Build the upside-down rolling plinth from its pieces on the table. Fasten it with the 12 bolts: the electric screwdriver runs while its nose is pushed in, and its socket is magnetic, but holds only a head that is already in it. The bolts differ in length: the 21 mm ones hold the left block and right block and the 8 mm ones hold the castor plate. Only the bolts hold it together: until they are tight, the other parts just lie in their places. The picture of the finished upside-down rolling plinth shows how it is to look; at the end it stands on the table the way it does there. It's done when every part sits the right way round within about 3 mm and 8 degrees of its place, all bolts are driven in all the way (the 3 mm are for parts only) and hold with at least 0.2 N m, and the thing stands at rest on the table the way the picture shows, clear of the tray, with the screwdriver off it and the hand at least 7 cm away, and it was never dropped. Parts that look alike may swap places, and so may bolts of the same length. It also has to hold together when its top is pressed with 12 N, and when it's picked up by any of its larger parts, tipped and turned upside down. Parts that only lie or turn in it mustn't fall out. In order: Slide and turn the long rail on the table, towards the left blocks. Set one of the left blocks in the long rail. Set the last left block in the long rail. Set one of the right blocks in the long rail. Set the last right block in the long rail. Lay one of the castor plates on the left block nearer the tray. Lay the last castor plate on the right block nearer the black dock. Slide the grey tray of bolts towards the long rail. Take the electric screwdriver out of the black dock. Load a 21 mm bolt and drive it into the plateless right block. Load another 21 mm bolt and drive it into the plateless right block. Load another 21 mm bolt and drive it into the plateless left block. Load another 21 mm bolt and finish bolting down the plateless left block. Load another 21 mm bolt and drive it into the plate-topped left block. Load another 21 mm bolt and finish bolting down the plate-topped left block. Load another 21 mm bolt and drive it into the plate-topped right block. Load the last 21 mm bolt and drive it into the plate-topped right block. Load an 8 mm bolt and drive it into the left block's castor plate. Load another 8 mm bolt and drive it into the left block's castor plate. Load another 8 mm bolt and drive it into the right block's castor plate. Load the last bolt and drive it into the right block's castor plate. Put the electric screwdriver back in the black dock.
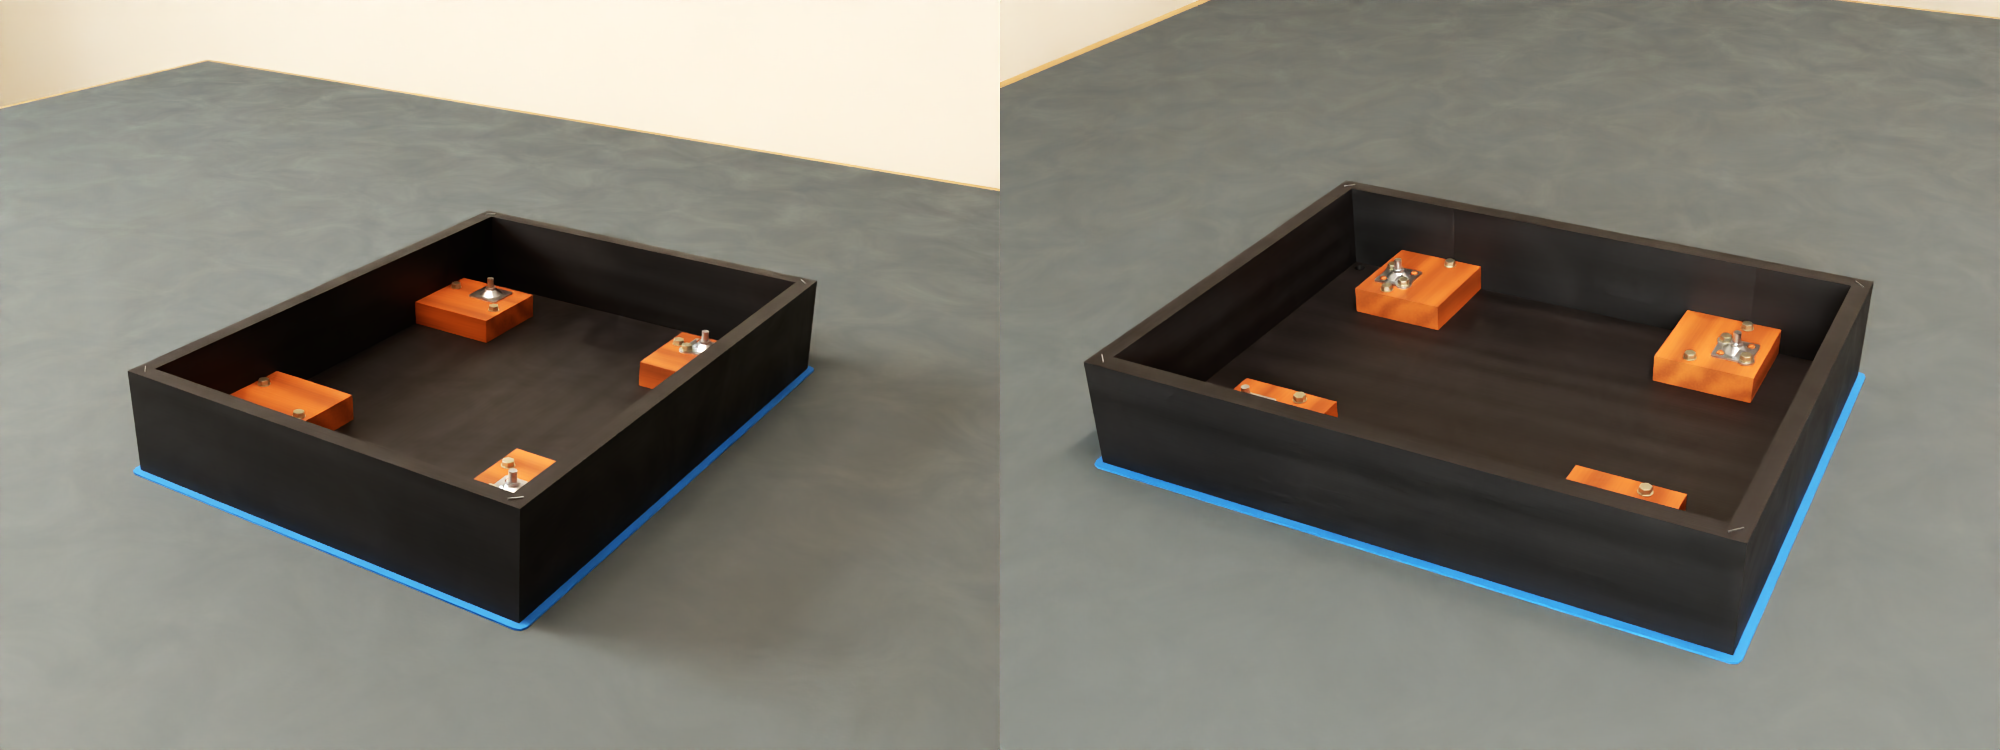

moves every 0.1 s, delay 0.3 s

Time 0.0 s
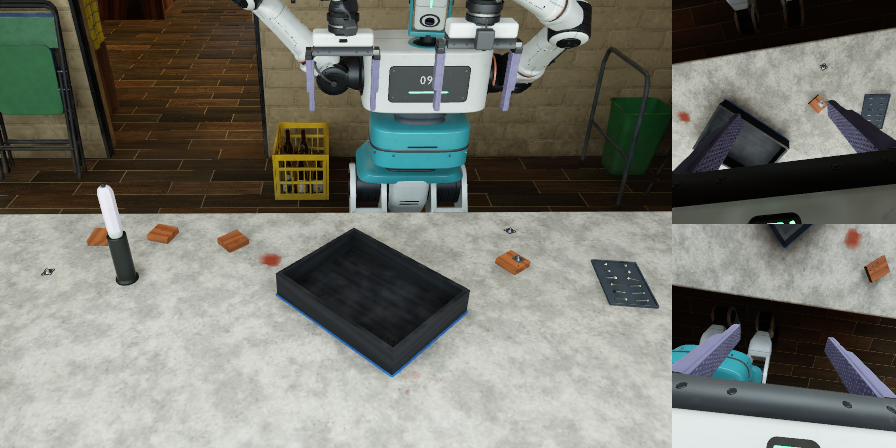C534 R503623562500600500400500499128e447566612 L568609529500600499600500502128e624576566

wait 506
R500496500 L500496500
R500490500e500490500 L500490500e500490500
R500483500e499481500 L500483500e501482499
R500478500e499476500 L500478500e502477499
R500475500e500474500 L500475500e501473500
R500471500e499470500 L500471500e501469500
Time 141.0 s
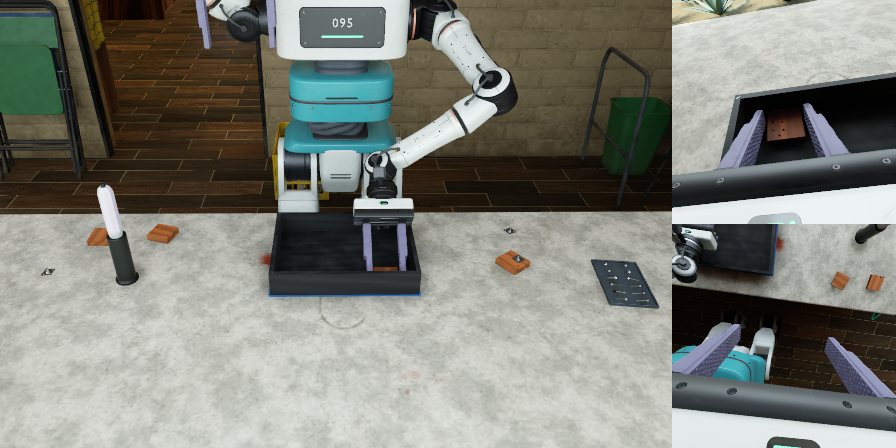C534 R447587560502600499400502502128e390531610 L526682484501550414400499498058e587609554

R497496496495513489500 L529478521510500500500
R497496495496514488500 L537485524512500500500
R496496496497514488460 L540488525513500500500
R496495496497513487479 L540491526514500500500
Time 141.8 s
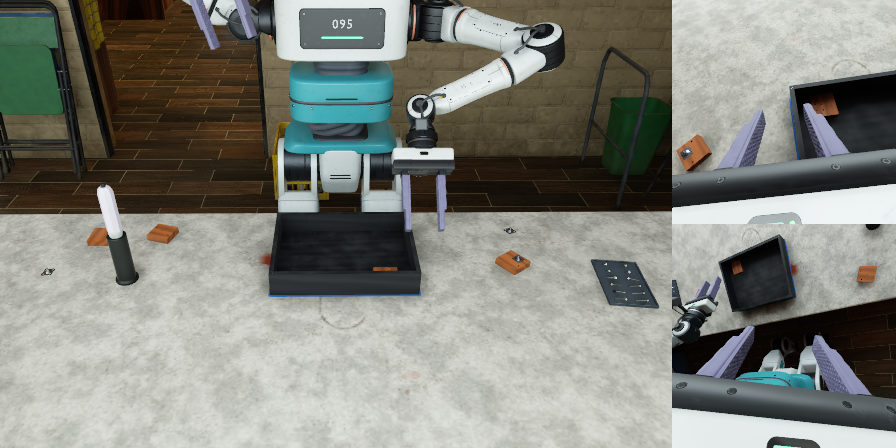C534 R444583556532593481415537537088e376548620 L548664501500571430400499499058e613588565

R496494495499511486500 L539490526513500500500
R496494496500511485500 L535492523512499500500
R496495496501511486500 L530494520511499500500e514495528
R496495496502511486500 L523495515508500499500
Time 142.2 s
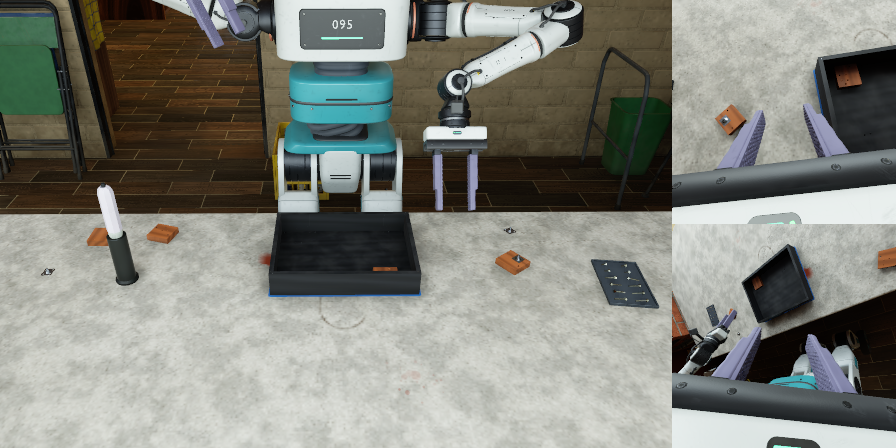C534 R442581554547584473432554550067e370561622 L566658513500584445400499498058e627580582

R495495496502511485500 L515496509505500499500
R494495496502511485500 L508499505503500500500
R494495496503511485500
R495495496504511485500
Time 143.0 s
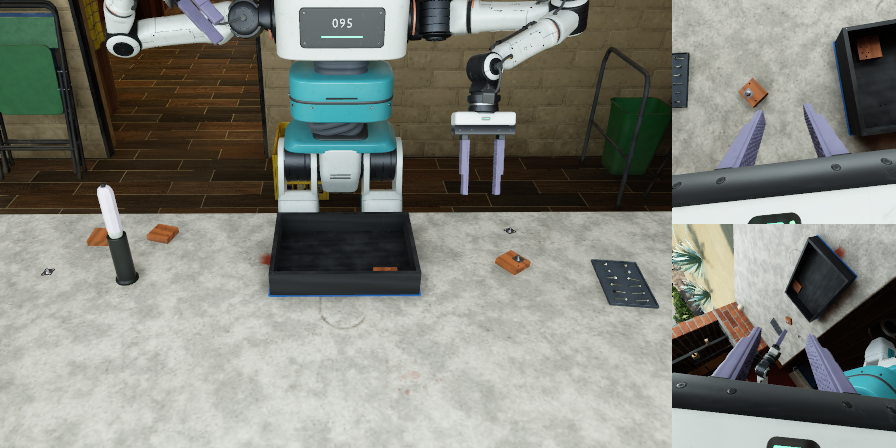C534 R437576551569557456488570571067e366600614 L579655521500591458400499498058e635579597

R497497498502505493500
R497497498502505493500
R497498498502505493500
R496498497502505493500
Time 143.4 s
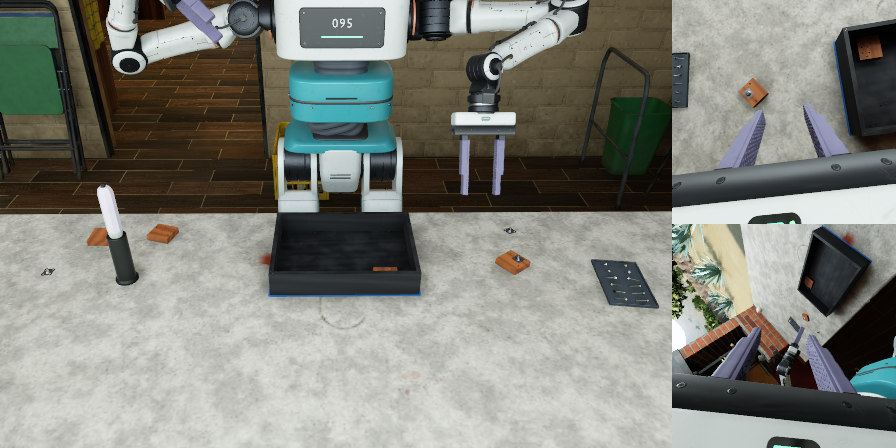C534 R436575550571550451502568573067e367606613 L579655521500591458400499498058e635579597

R496498497503506492500
R495497497504508489500
R493496496504510486500
R492496495504510485500
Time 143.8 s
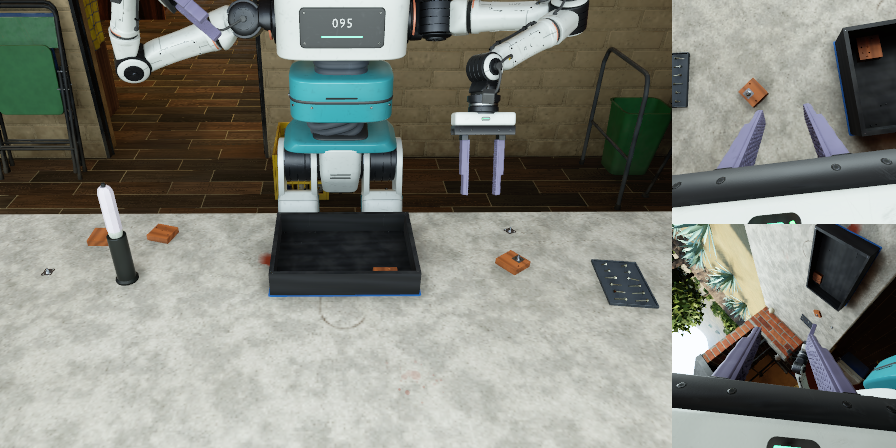C534 R434574548573543446517564575067e369613612 L579655521500591458400499498058e635579597

R492496495505510485500
R492496495505510485500e509516506
R491496495505510485500
R490497495505510485500
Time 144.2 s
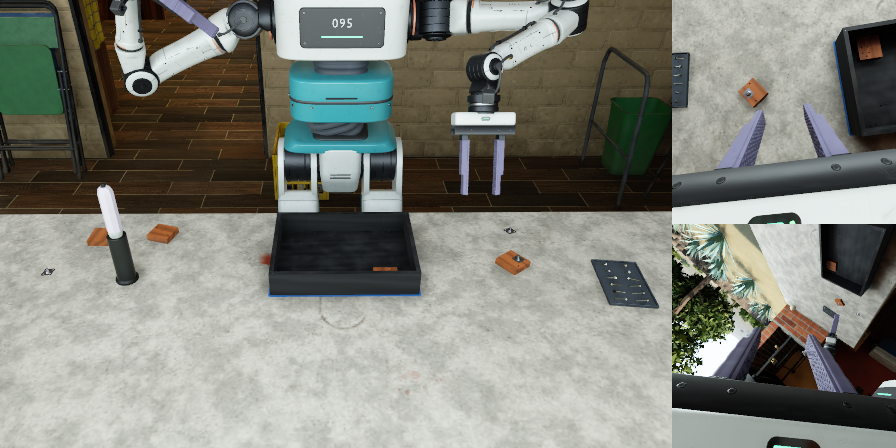C534 R431573547572532439539554575067e372621611 L579655521500591458400499498058e635579597

R491498495505510485500
R491498495505509485500
R490497496504509485500
R490497495504510485500
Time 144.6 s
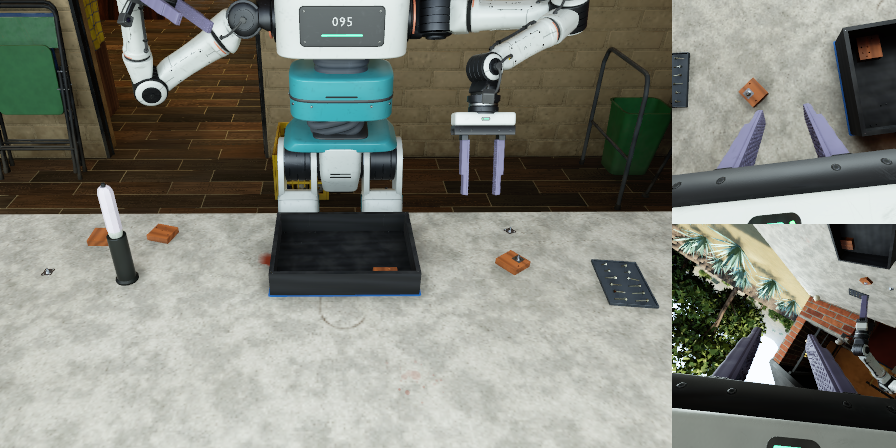C534 R427572545568520430561536570067e376628613 L579655521500591458400499498058e635578597

R490498495504510485500
R490499495504509485500
R490498495504509484500
R490498495504509484500
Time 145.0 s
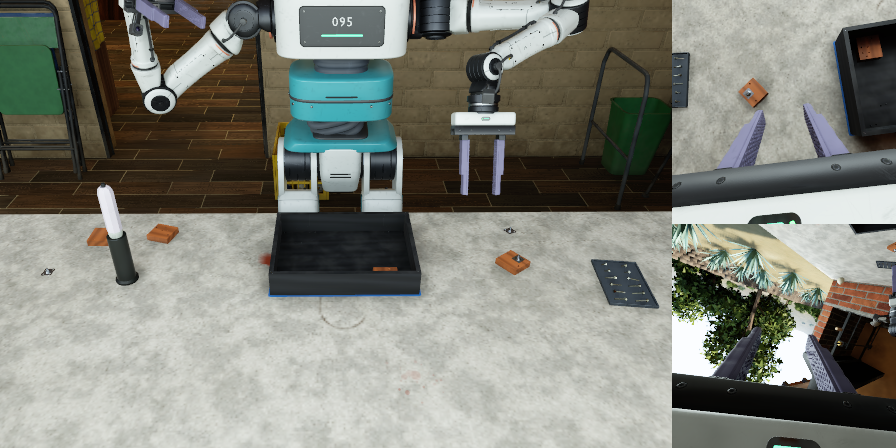C534 R423570543561510421577515562067e381634615 L579655521500591458400499498058e635578597

R489498496503509485500
R489498496503509484500
R490499495503509483500
R489499495503508483500
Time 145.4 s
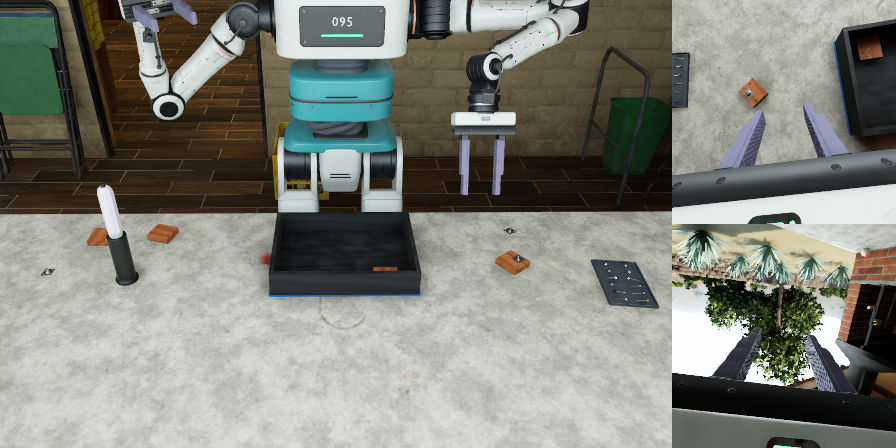C534 R419570541550502414586491550067e385640618 L579655521500591458400499498058e635578597

R489499496503507485500
R494499498502504491500
hold
hold
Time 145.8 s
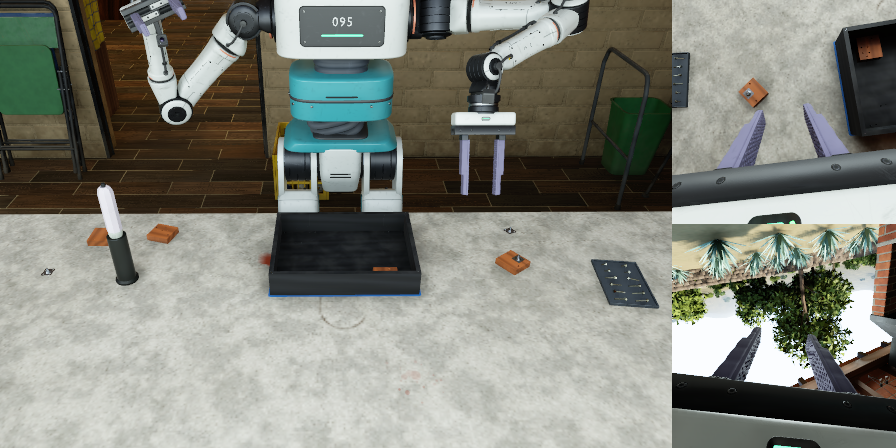C534 R414569539538495408586466538067e389644620 L579655521500591458400499498058e635578597

hold
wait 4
R498500499501501497500
R493500498502504490500
R490500496504506484500
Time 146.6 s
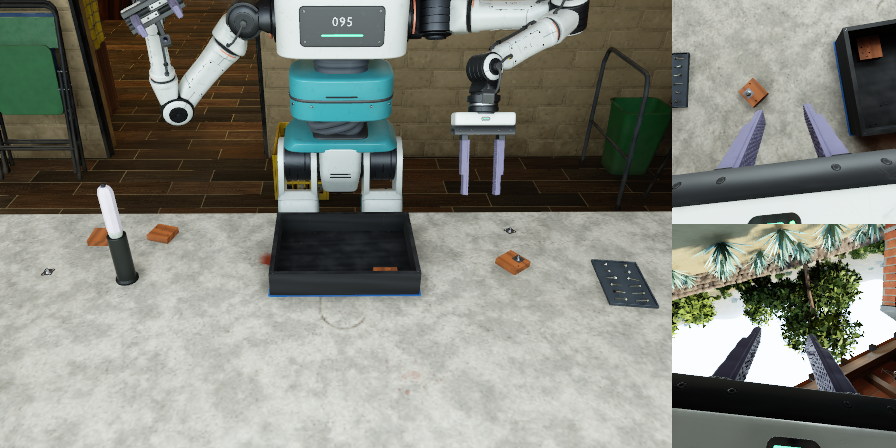C534 R413569538536494407585462535067e390645620 L579655521500591458400499498058e635578597

R488500496505507483500
R487500495505506483500
R487500495504506484500
R492500497503504490500
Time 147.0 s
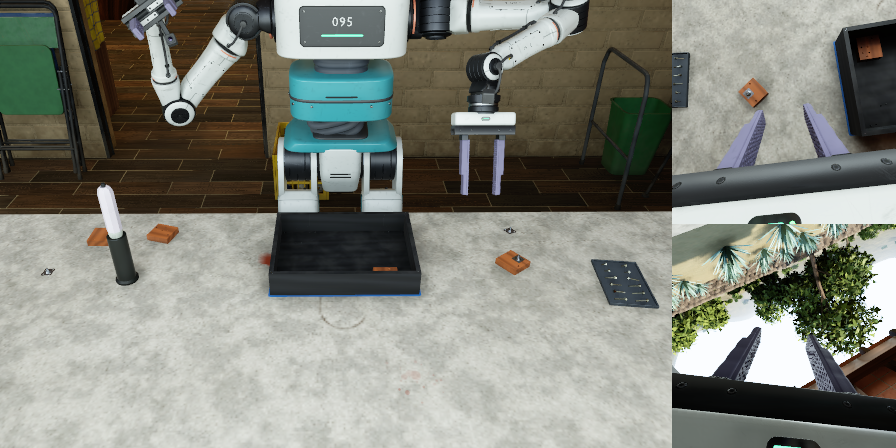C534 R410569537529493404579446528067e391646621 L579655521500591458400499498058e635578597

hold
hold
hold
hold
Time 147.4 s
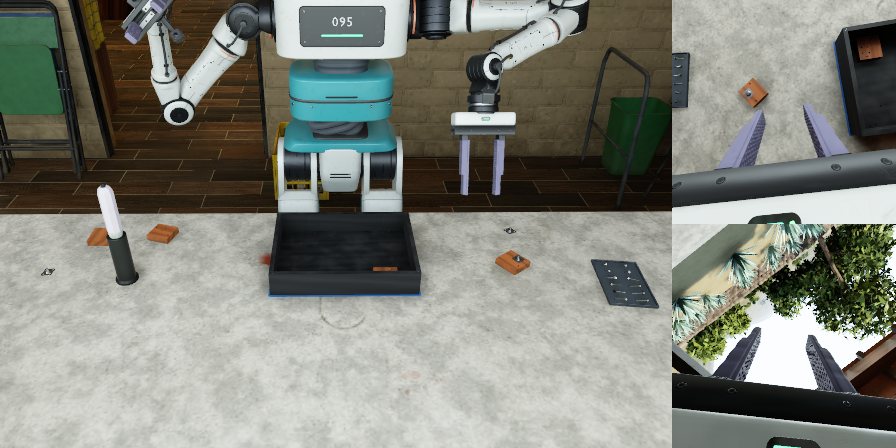C534 R406569536521493402569430519067e390645621 L579655521500591458400499498058e635578597

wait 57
R498504499501500501500
R494513498504500503500
R489524497507501505500
R486534495510501507500
R483542494513500509500
R481547494515500511500
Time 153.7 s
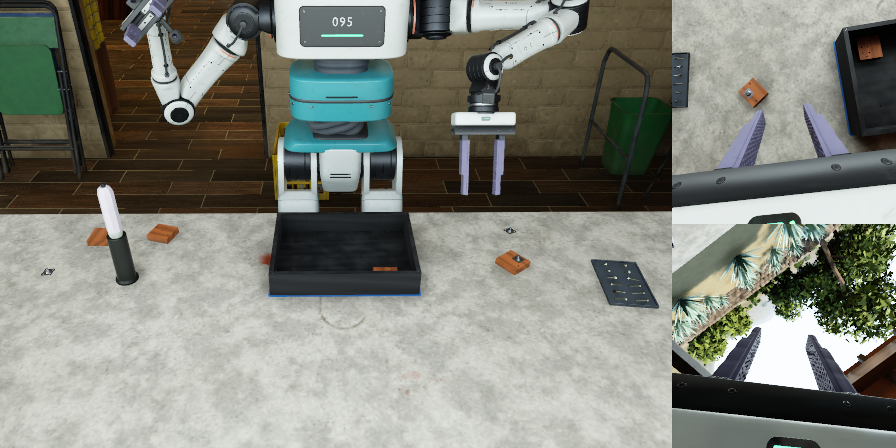C534 R405572535521497402571432517067e390645622 L579655521500591458400499498058e635578597

R480549495515500511500
R480550495516500511500
R480550495516499511500
R479549495516499511500
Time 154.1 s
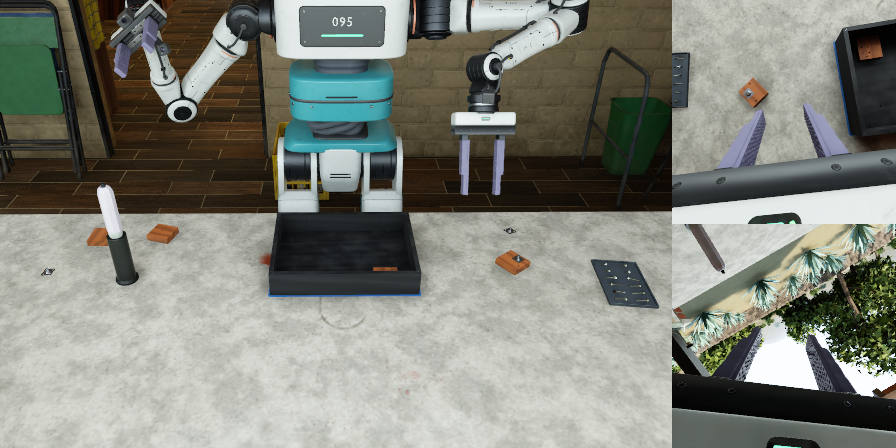C534 R397592533519520404581442503067e390645630 L579655521500591458400499498058e635578597

R479550496516498511500
R480550496516498510500
R481549497515498510500
R480548498515497510500
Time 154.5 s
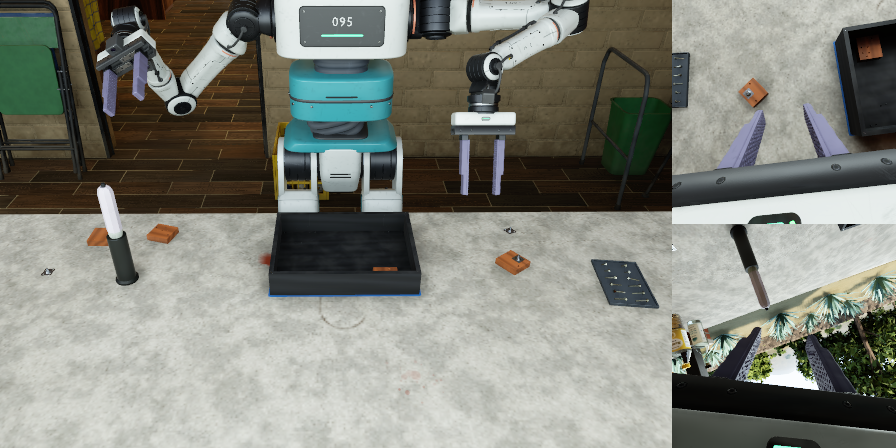C534 R387614531515545412590457493067e387641635 L579655521500591458400499498058e635578597

R479548498516496509500
R479548497516496509500
R479548497516496509500
R480548497516495509500
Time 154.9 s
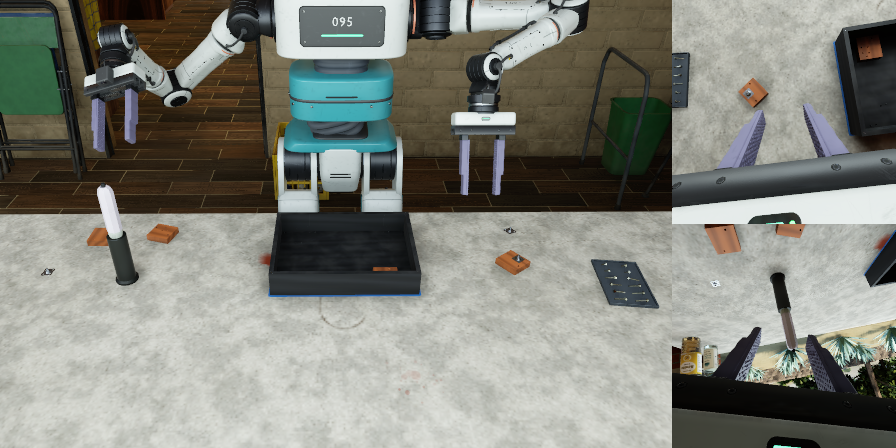C534 R379634529511564424595471489067e384638636 L579655521500591458400499498058e635578597

R480547497516495508500
R480546497516495508500
R482544498514495507500
R486539499511496505500
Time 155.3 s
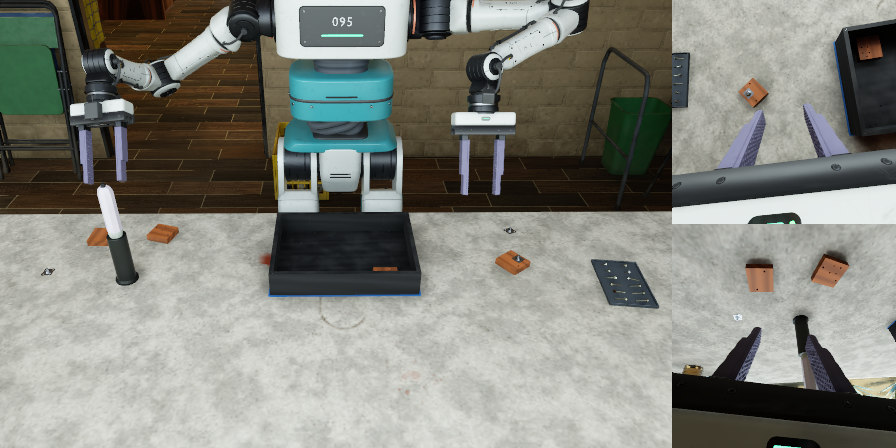C534 R370655528506582443599487492067e377629633 L579655521500591458400499498058e635578597

R491532499507498503500
R496523499503499501500
R499514500
R500506500
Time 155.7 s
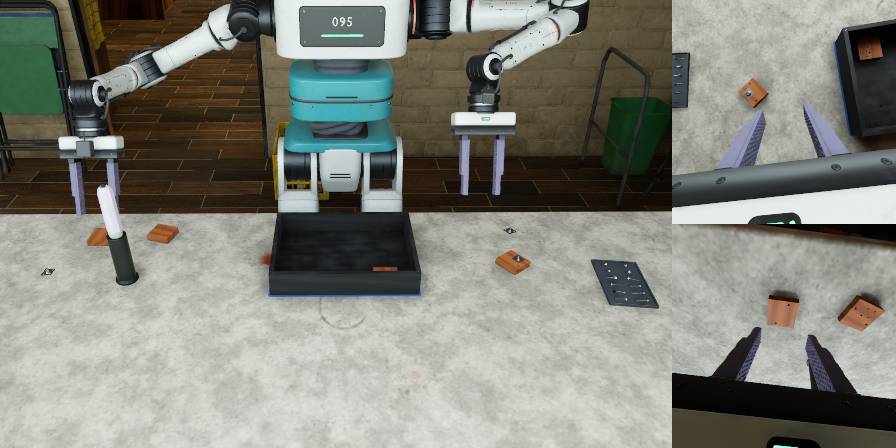C534 R362675528501593463600498498067e372621625 L579655521500591458400499498058e635578597

hold
hold
hold
hold
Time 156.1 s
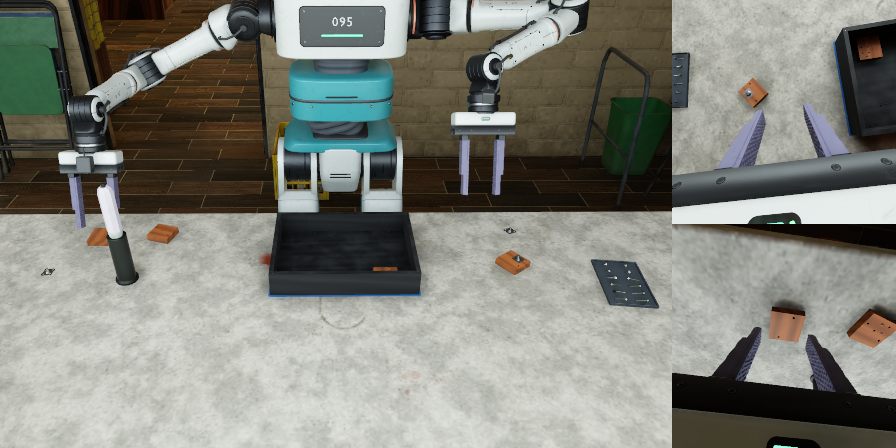C534 R361682527500594466600499499067e372622624 L579655521500591458400499498058e634578597

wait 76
R500499500
R500493500
R500486500501500500500
R501488500506500500500
R501493500512500500500
R500497501515500500500
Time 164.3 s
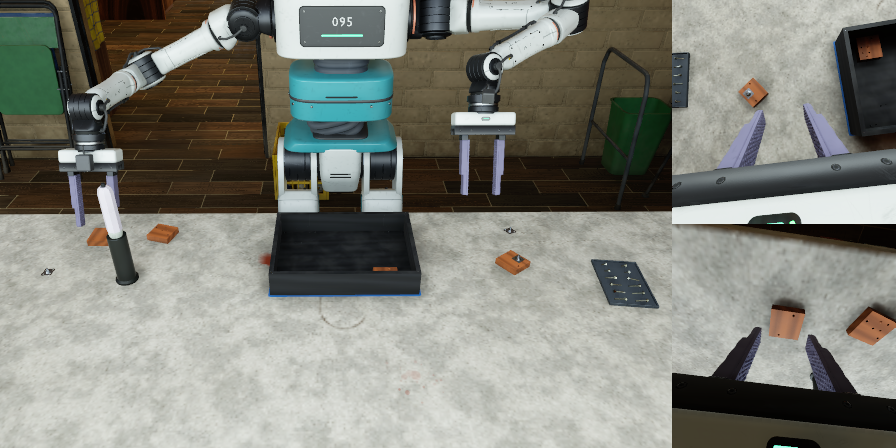C534 R361680527500594466600499498067e372621624 L579655521500591458400499498058e635578597

R499499502516500500500
R499502502515500500500
R500507500513500500500
R501512500508500500500
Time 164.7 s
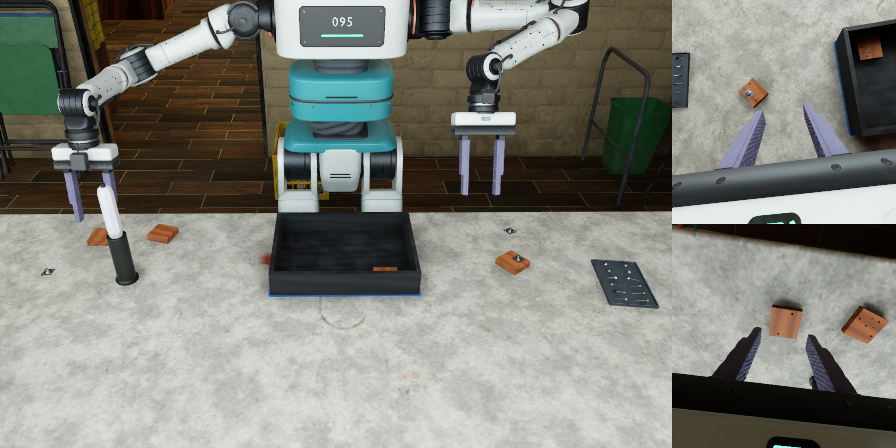C534 R361677528500599487600500498067e371616610 L579655521500591458400499498058e634578597

R501514500503500500500
R500510500
hold
R500501500
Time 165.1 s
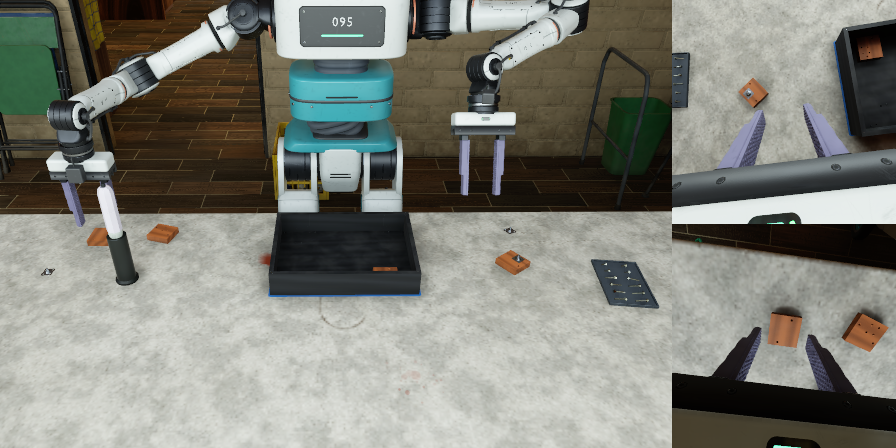C534 R361681528500600500600500498067e374618601 L579655521500591458400499498058e634578597

hold
hold
hold
hold
hold
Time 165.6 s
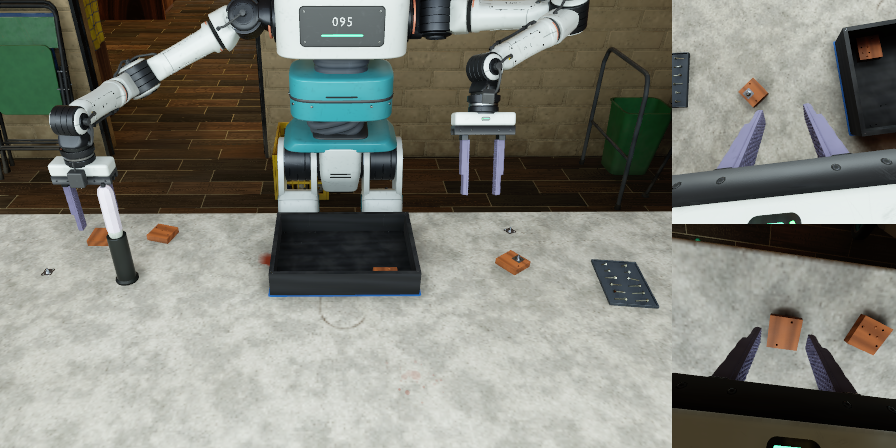C534 R361683528500600500600500498067e375619601 L579655521500591458400499498058e635578597

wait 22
R500502500
R500508500
R500512500
R500512500
R501511500
R500509500
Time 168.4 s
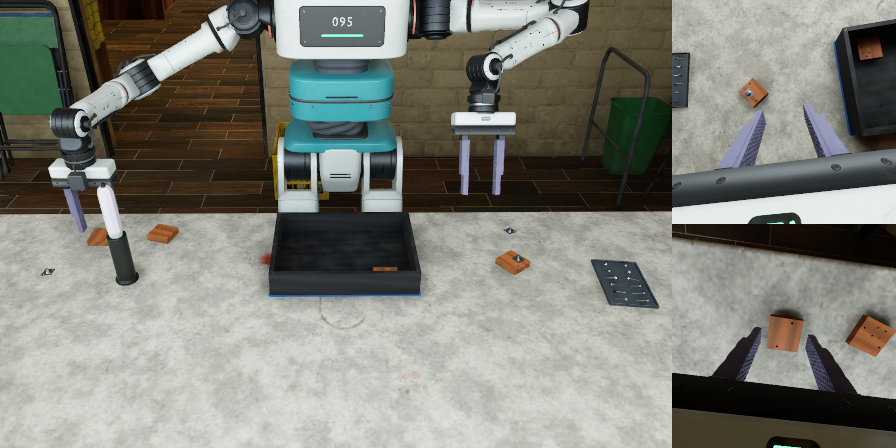C534 R361685528500600500600500498067e375619601 L579655521500591458400499498058e635578597

R500506500
R500504500
hold
R500501500
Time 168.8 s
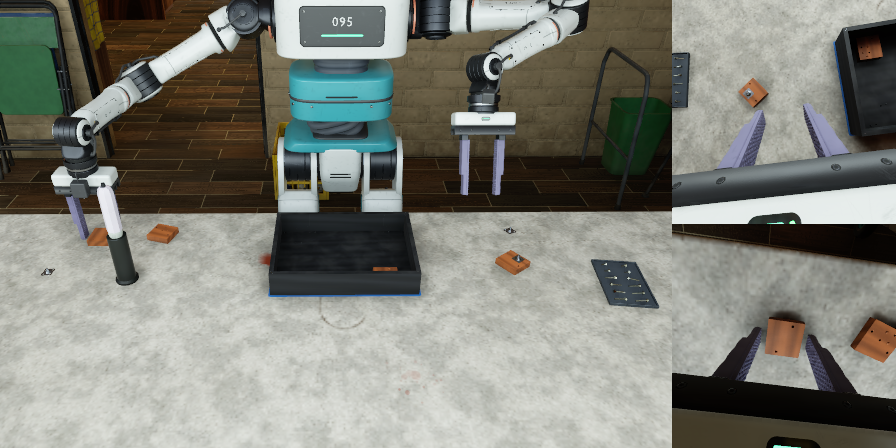C534 R361689528500600500600500498067e376621601 L579655521500591458400499498058e635578597

R500500500500500500460
R500500500500500500460
R500500500500500500460
hold
R500500500500500500490
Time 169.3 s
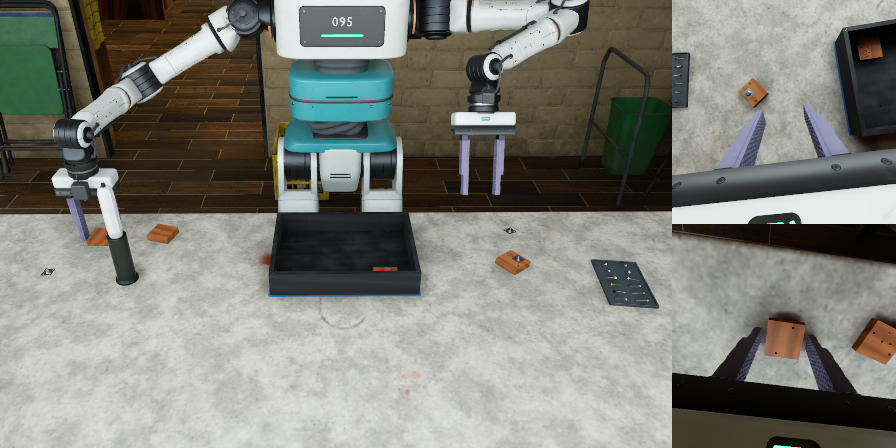C534 R361690528500600500600500498067e376621601 L579655521500591458400499498058e635578597

R500500500500500500490
R500500500500500500490
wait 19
R500499500
R500491500
R501483500500499500500
R508483500500494500500
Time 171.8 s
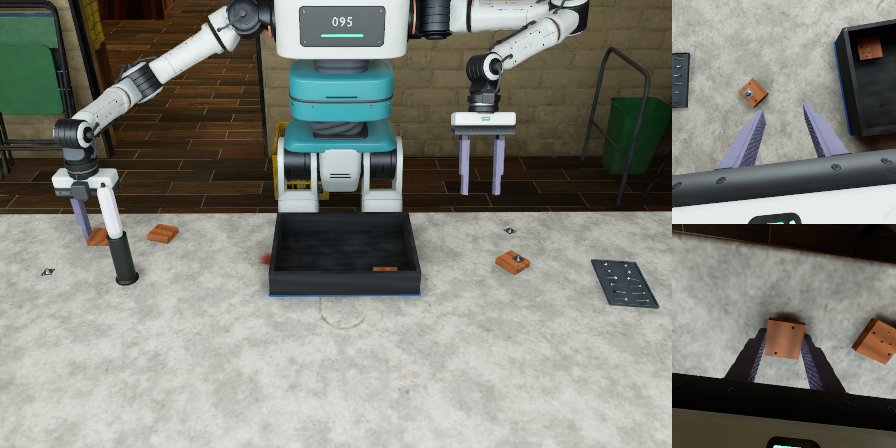C534 R361690528500600500600500498051e376621601 L579655521500591458400499498058e635578597

R516487499500489500500
R521492499501485500500
R523495499500483500500
R524497498500482499500e502504499
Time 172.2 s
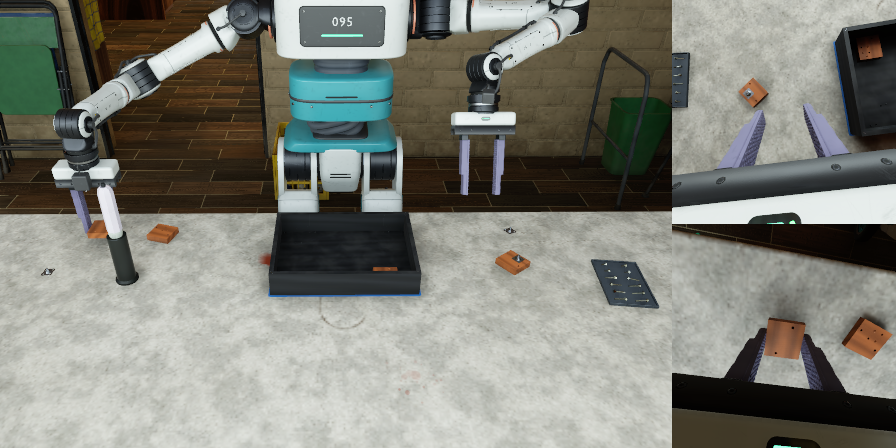C534 R363684528500600500600500505051e375619601 L579655521500591458400499498058e635578597

R524498499501482499500
R524498499500482500500
R524498498500481500500
R524497498500482499500
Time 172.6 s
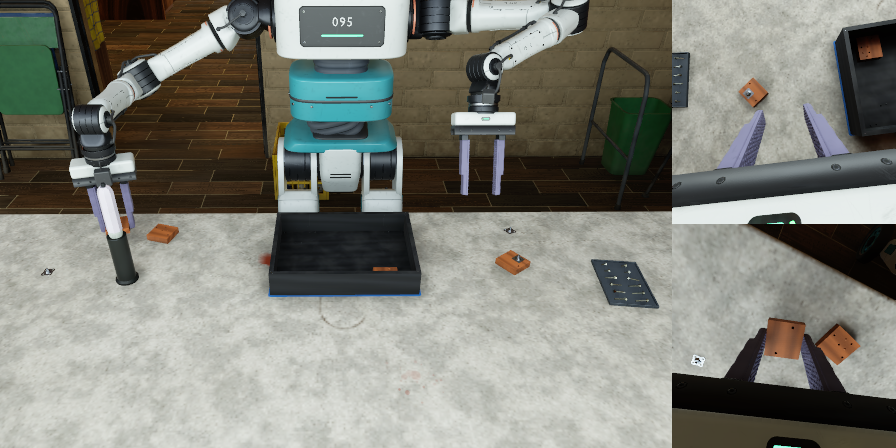C534 R373682527500600500595500531051e375620601 L579655521500591458400499498058e635578597

R524497498500482499500
R524498499500482500500
R524498500500482500500
R524497499500482499500
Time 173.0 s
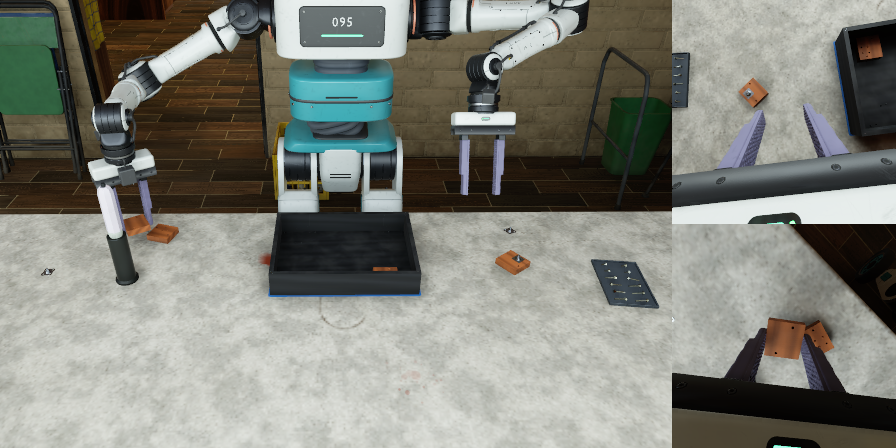C534 R384680526500600500583500556051e376620600 L579655521500591458400499498058e635578597

R524497499501482499500
R524497499501482500500
R524497498500482500500
R524497499500482499500
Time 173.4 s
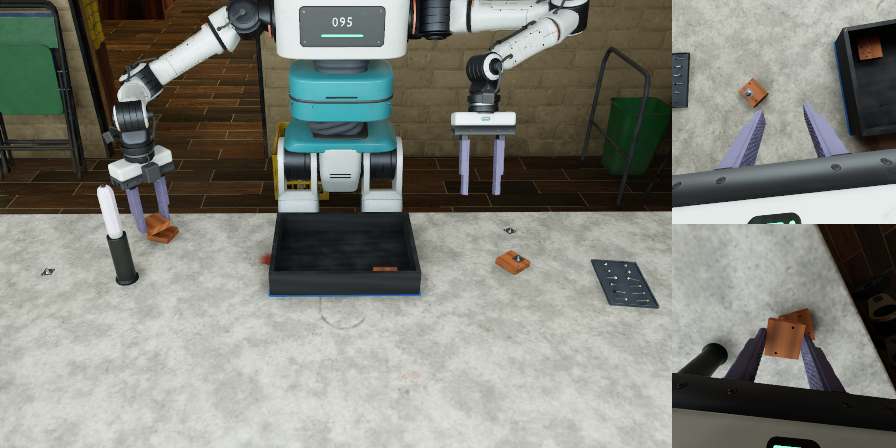C534 R394679526500600500563500577051e377621598 L579655521500591458400499498058e635578597

R524497499500482499500e508506491
R524497498500482500500
R524497498500482500500
R524498498500482500500e503497489
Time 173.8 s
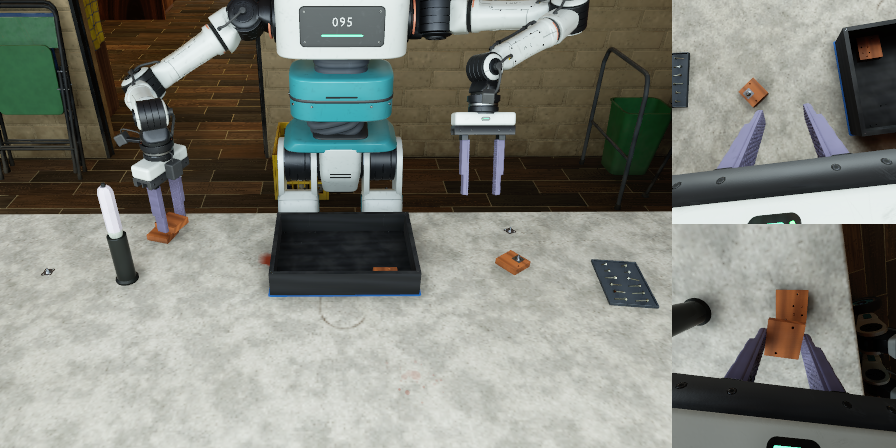C534 R406678525500600501536499593051e380624593 L579655521500591458400499498058e635578597

R524498498500482499500
R524497499500482499500
R524497499500482500500
R524497499500482500500e507498487
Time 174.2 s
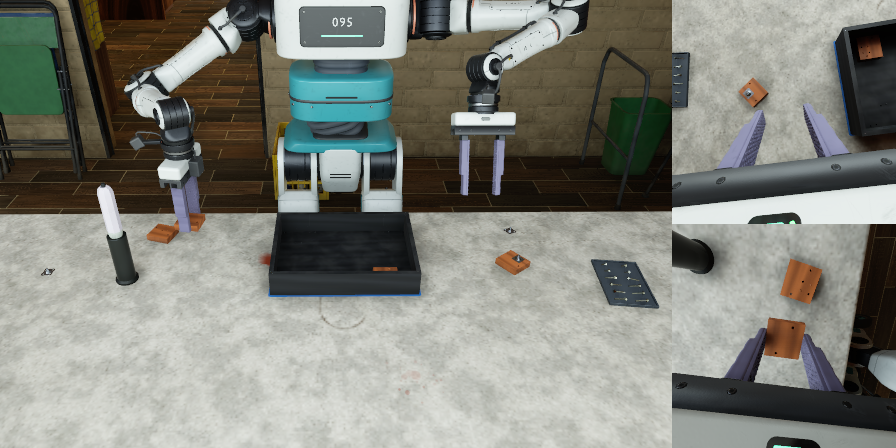C534 R416677524500600501512499599051e382624589 L579655521500591458400499498058e635578597

R523497499500482499500e504492487
R524497499500482499500
R525497499500482499500
R524498498500482500500e510498486
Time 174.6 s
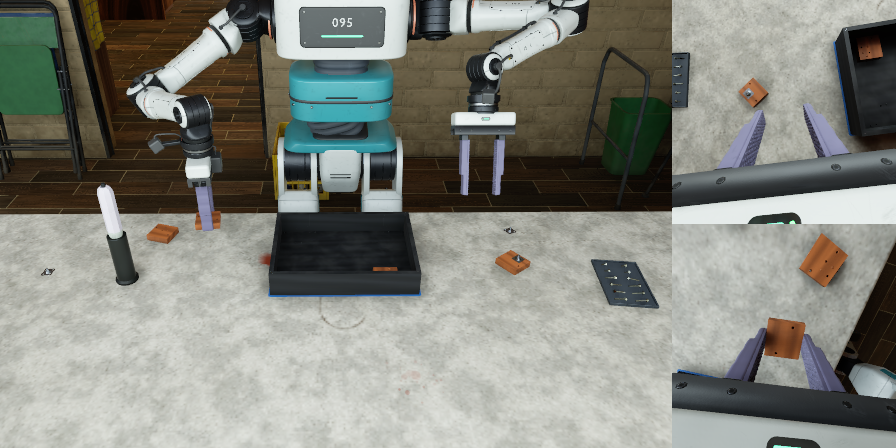C534 R427676523500600501483499599051e385624584 L579655521500591458400499498058e635578597

R524497498500482500500e508492484
R524497498500482500500
R524497498500482500500
R524497499500482499500
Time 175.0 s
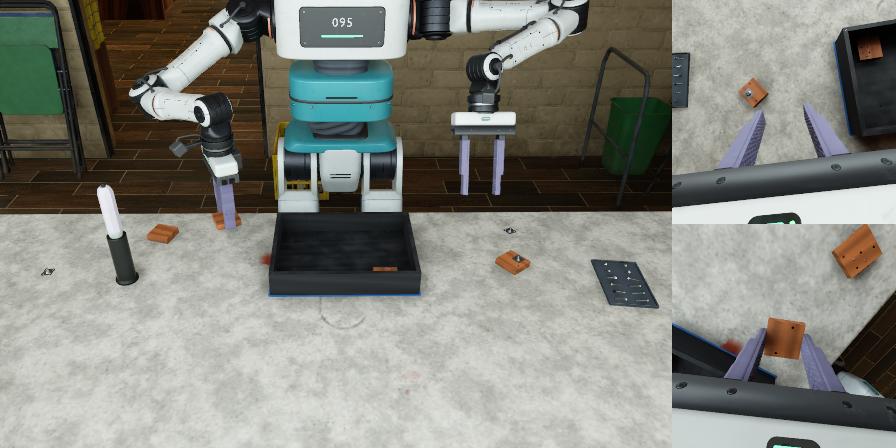C534 R438675522500600501456499590051e389622578 L579655521500591458400499498058e635578597

R524498499500482499500e511494487
R524498499500482500500e510489485
R524497499500483500500
R524498499500483499500
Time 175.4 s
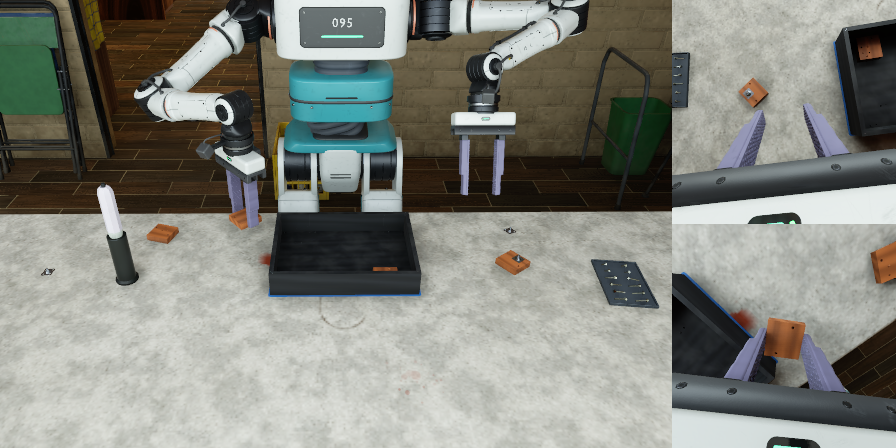C534 R450673522500600501430499572051e395620570 L579655521500591458400499498058e635578597

R524498499500482499500
R524497499500482500500
R524497499500482500500
R523497498500482500500
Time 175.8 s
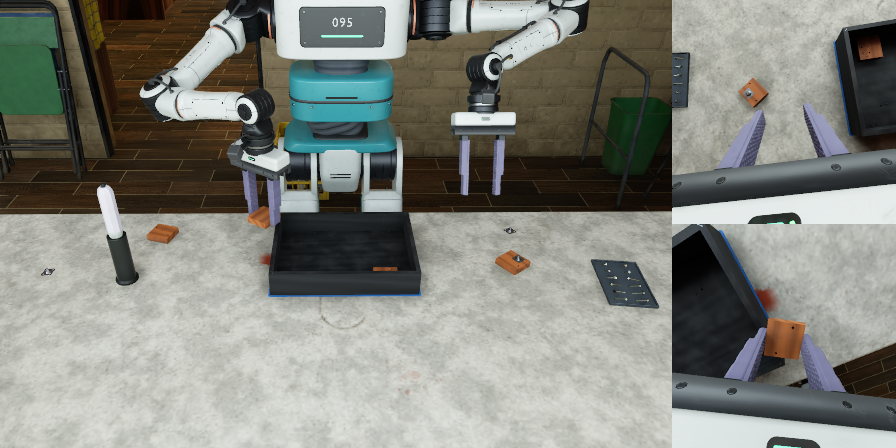C534 R460672521500600501415500553051e399618566 L579655521500591458400499498058e635578597

R523497499500482500500
R524497499499482499500
R523500500499482499500
R519512503500485500500
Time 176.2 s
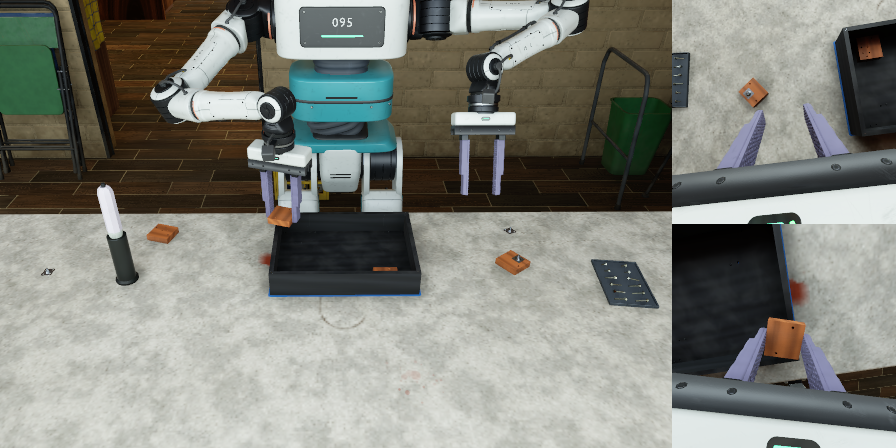C534 R470671520499600501404499527051e407617560 L579655521500591458400499498058e635578597

R514524506500489500500
R508527508
R503523507
R500517505
